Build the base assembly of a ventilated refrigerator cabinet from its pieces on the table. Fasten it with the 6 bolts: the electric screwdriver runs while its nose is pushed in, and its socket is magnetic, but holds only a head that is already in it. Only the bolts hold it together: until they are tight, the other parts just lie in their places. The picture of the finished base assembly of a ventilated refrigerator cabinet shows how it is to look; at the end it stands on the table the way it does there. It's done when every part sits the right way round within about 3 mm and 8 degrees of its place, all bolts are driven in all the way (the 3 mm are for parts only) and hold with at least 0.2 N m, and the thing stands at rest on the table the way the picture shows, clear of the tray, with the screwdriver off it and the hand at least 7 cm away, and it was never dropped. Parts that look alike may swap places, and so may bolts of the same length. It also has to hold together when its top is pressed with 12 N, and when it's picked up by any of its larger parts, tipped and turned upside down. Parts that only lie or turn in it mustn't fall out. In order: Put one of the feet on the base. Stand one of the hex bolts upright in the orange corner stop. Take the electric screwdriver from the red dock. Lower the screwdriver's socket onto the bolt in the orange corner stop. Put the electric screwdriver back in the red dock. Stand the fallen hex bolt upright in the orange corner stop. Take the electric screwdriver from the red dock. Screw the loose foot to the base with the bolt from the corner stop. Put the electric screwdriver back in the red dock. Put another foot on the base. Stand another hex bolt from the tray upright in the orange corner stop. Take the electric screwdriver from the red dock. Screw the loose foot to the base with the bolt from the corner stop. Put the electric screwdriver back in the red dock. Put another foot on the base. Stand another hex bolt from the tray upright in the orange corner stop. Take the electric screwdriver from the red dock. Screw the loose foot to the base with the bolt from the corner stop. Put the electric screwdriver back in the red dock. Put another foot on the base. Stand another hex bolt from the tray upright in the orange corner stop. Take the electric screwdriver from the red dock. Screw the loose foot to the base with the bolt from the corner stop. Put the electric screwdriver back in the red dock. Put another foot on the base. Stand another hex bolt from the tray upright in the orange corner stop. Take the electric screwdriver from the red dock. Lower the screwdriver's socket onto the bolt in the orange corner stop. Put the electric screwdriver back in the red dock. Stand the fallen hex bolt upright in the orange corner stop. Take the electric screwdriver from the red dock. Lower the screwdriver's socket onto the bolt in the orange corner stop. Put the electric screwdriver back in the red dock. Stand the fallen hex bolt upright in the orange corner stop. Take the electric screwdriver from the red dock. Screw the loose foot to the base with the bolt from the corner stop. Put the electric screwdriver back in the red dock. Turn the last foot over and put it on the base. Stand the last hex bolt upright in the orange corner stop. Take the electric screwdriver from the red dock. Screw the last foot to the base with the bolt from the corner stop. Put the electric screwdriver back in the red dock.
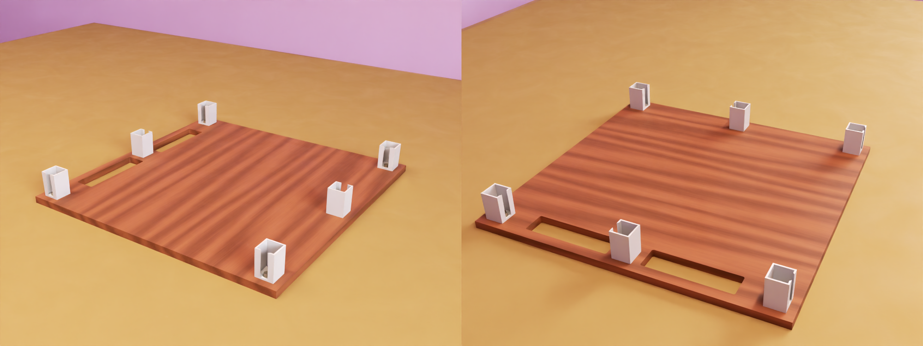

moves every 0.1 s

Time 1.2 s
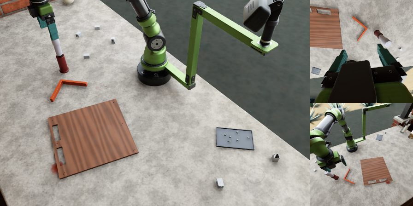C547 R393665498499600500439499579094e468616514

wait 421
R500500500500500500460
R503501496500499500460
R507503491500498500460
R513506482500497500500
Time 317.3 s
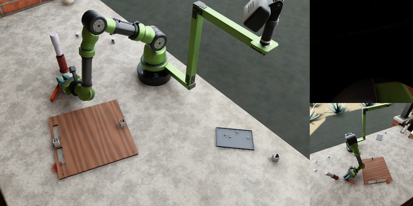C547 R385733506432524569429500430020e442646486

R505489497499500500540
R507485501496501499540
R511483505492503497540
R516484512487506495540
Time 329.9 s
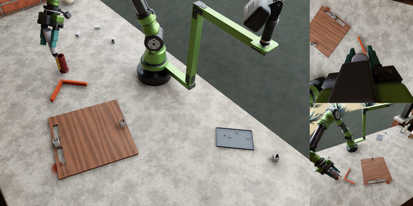C547 R384688503479581446407501538039e468615523

R502527486502501501500
R501520493
R500512497
R500506499
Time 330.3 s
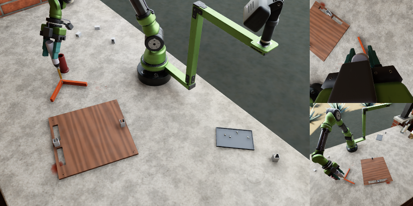C547 R384697499478582447408500538039e466616522

hold
hold
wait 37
R500500500
R500501500
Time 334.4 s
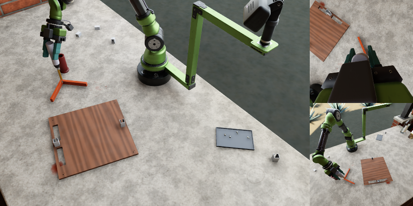C547 R384698499478582447408500538039e466616522

R500502500
R500503500
R501504499
R501504499
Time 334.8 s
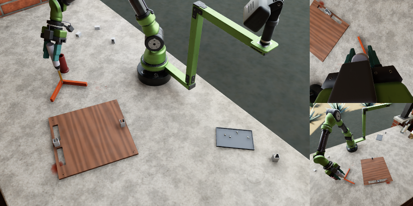C547 R384699499478582447408500538039e466617522

R500503500
R500502500
R500501500
R500503500
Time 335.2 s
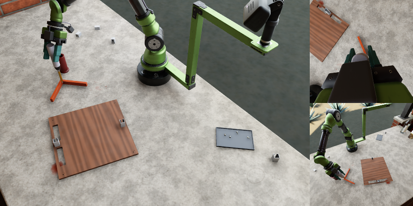C547 R384700499478582447408500538039e465617522

R500505500
R501505501
R501505501
R500504500
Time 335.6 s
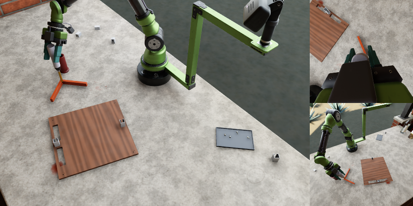C547 R384701499478582447408500538039e465617522

R499503500
hold
hold
R501501501500498500500
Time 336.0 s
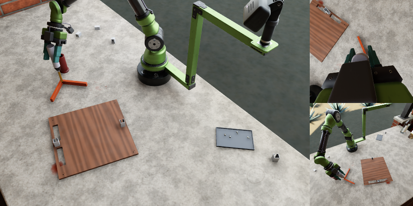C547 R384701499478582447407500538039e465617522

R501499501500496500500
R501499500500493500500
R502500500500490500500
R502500500500489500500
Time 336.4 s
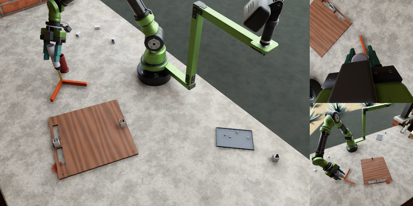C547 R385701499485582445404500527039e463618523

R502500500500489500500
R502500500500489500500
R502500500500489500500
R501500500500493500500
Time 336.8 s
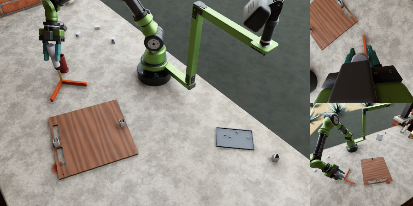C547 R386701499494582443401501511039e459620524

hold
hold
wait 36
R500498500
R500496499
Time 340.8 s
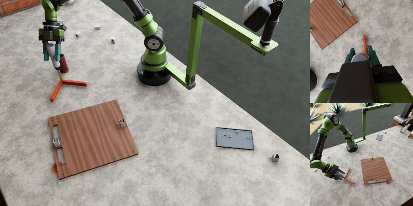C547 R386701499495582443401501510039e458620524

R500491498
R501487496
R502483489500499501500
R503480480
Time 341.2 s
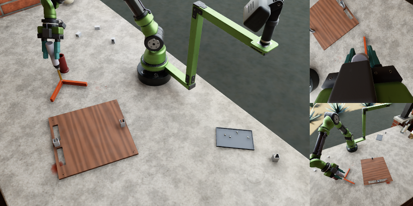C547 R386696496494582443400500510039e461619523

R504480469500499500500
R506481459
R507484452500499500500
R507486449
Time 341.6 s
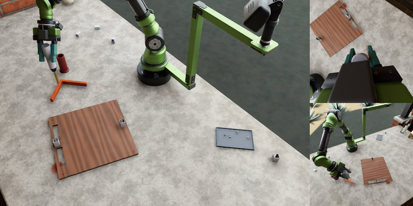C547 R389688479495582443400500508039e465617519

R507488448500499500500
R507489448
R508492447500499500500
R508494447
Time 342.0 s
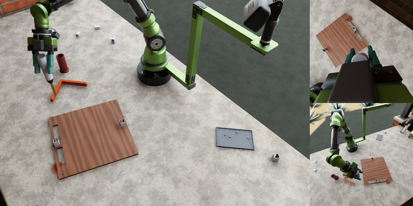C547 R392684456496582443400500507039e465617513

R507496448
R507498448500499501500
R508501447
R508502446499499500500e493511474
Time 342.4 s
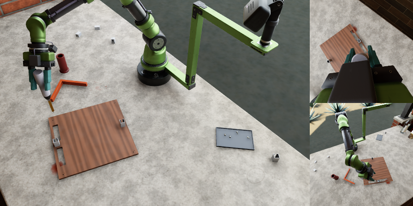C547 R395683433496582443400500506039e463620505

R507505450
R507508456500499500500
R505511467
R504513478
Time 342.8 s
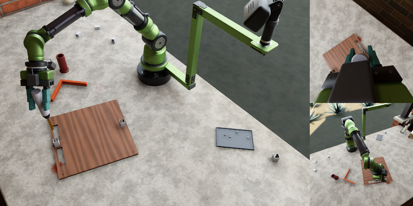C547 R399687414497582443400500504039e459625494

R501511489
R501508497
R500505501
hold
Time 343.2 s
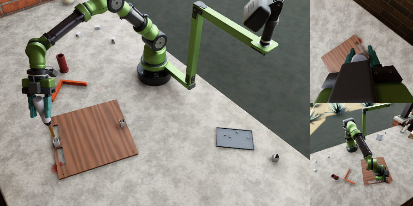C547 R399691411497582442400500505039e458627492

hold
hold
hold
hold
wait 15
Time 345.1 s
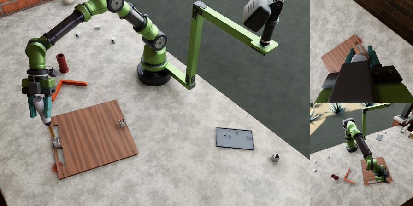C547 R399691411497582442400500505039e458627492

hold
hold
hold
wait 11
R500501500
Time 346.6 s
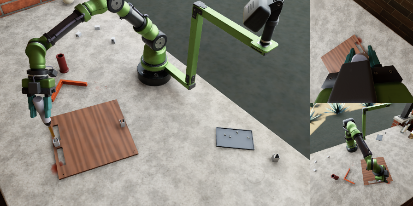C547 R399691411497582442400500505039e458627492

R500504501
R501507501
R501509501
R501511501
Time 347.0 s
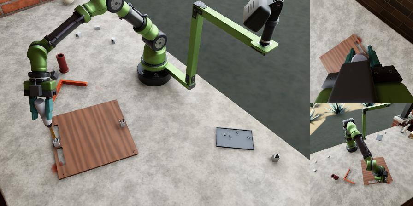C547 R399695411497582442400500505039e458627492

R500511501
R500511500
R500510500
R500508500
